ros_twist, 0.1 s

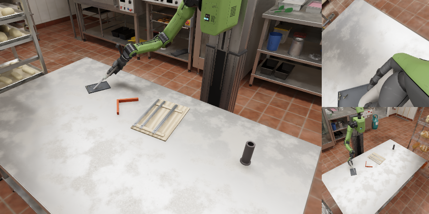R 551 -464 77, 85 -9 -53, -44 -68 -59, 21, tips 16 18 124, 25 53 125, 5 54 126, -10 43 56. Base. Camera 1325 784 845, -57 -57 -59, -70 71 0

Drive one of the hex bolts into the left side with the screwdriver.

twist: {linear: {x: 0.000, y: 0.000, z: 0.000}, angular: {x: 0.00, y: 0.00, z: 0.00}}
gripper: {position: 0.005}
thumb: {thumb_x: 0.000, thumb_y: 0.000, thumb_z: 0.000}
index: {index_x: 0.000, index_y: 0.000, index_z: 0.000}
middle: {middle_x: 0.000, middle_y: 0.000, middle_z: 0.000}
ring: {ring_x: 0.000, ring_y: 0.000, ring_z: 0.000}
cmd_vel: {linear: {x: 0.000, y: 0.000}, angular: {z: 0.00}}
